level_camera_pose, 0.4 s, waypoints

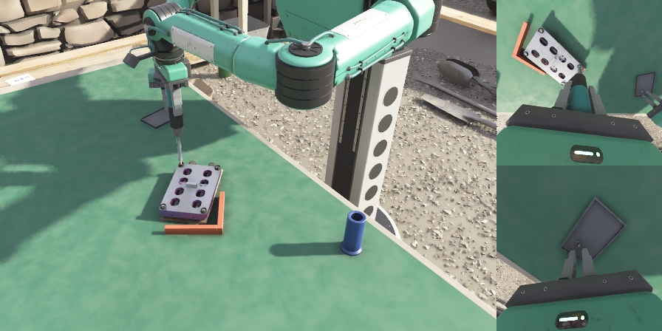R -249 735 1321, 0 100 0, -100 0 -9, 12. L -177 557 994, 1 100 0, -43 0 90, 34. Base. Camera 1527, 0 59 80, 100 0 0
R438684580500600500400500491012 L456639499501600500457500590034 B500500500

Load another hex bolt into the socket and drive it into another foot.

L456641499501600500457500590024
